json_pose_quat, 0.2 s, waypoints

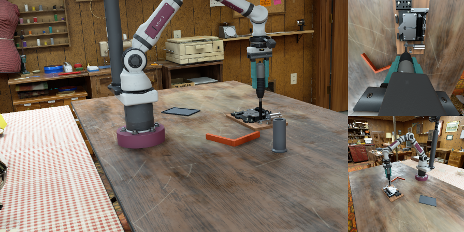R 443 -66 160, 0 0 -100, 99 -10 0, 32. Camera -315 -1402 450, 29 92 -25, 95 -32 -7
{"arm": {"position": [0.443, -0.066, 0.160], "rotation": [0.001, 0.742, 0.671, 0.001], "gripper": 0.032}}

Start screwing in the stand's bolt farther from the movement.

{"arm": {"position": [0.443, -0.066, 0.161], "rotation": [0.001, 0.742, 0.670, 0.000], "gripper": 0.000}}
